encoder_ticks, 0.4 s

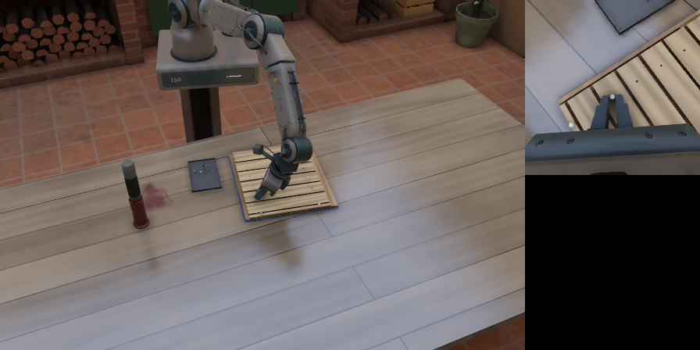R joints -36 77 -23 61 4 66 137, 604 171 33, -19 -45 -87, -92 39 0, 10. Torso joints 604. Base. Camera 1711 56 1097, -74 8 -66, 12 99 0
1638,2929,1787,2744,2098,2797,3605,10,604,0,0,2048

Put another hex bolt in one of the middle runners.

1652,2828,1809,2916,2124,2658,3565,10,604,0,0,2048
